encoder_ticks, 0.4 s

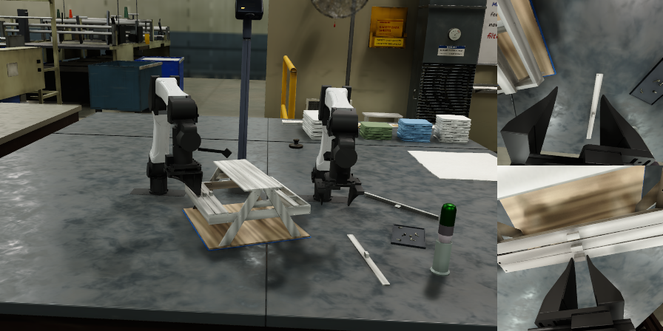R joints 24 20 81 78 90 91, 378 -112 121, 2 0 -100, 92 39 2, 23. L joints 1 25 76 79 90 1, 398 295 111, -1 1 -100, 0 100 1, 75. Camera 1751 82 589, -96 -3 -27, -4 100 3
2320,2273,2971,2936,3074,3085,23,2059,2334,2913,2951,3076,2056,75

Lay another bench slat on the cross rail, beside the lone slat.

2320,2243,2971,2936,3074,3085,23,2059,2334,2913,2951,3076,2056,75
